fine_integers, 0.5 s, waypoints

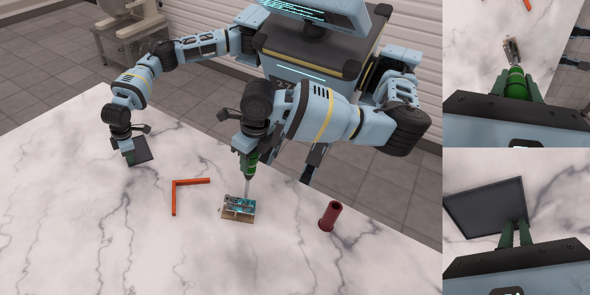R 605 -424 15, 0 0 -100, 48 87 0, 13. L 539 38 237, 0 -1 -100, -99 10 0, 35. Base. Camera 990 261 798, -58 -40 -71, -58 81 1
60494,-42445,1501,-7857,-30401,-5,1291,53928,3834,23657,21011,-23291,69,3511,0,0,0

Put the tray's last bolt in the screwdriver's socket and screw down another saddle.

60312,-42424,1714,-7853,-30409,-16,1059,53886,3830,23765,21009,-23292,65,10,13,39,1
